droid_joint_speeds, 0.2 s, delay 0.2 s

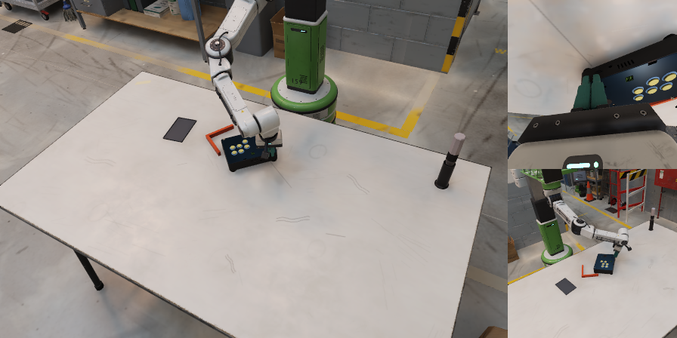R joints 6 75 -103 58 -90 85 24, 791 239 827, -24 -14 -96, 49 -87 0, 6. Torso joints 453. Base. Camera 1733 795 1897, -57 -39 -73, -48 87 -9

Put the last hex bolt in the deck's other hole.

[-0.01, 0.00, 0.00, -0.02, 0.00, 0.00, -0.01, 0.89, 0.000, 0.000, 0.000, 0.00]
